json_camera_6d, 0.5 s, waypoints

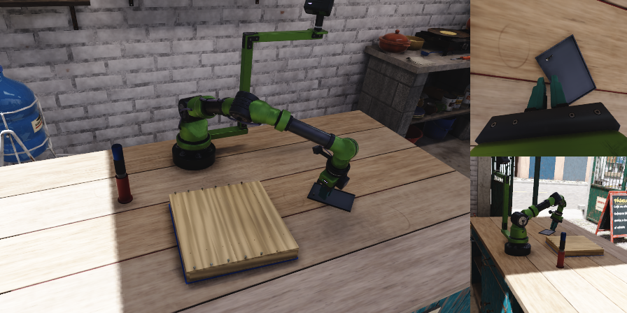R 298 122 1126, -7 66 75, 73 -48 49, 14. Camera 751, 5 -84 -55
{"arm": {"position": [0.298, 0.122, 1.126], "rotation": [-0.685, -0.578, 0.444, 0.726, -0.482, 0.491], "gripper": 0.014}}

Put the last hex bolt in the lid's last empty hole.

{"arm": {"position": [0.283, 0.123, 1.122], "rotation": [-0.307, -0.892, 0.330, 0.952, -0.288, 0.108], "gripper": 0.011}}
